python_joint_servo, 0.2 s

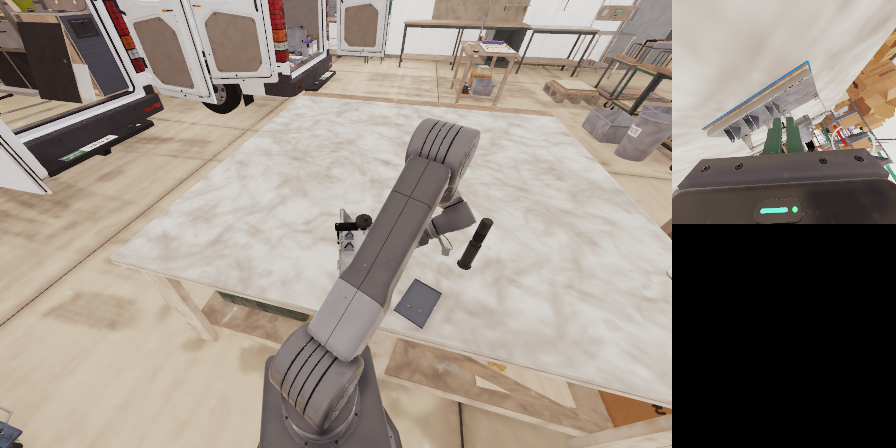R joints 46 61 66 42 88 -113, 476 -284 89, 20 76 -62, -82 47 32, 6. Torso joints 449. Base. Camera -86 -13 736, 73 -10 -68, -13 -99 0
arm.servo_j([0.801, 1.068, 1.147, 0.741, 1.528, -1.967])
arm.gripper.move(0.006)
torso.move(0.449)
base.move(0.000, 0.000, 0.000)

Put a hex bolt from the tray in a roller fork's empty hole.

arm.servo_j([0.779, 1.097, 1.110, 0.738, 1.536, -2.159])
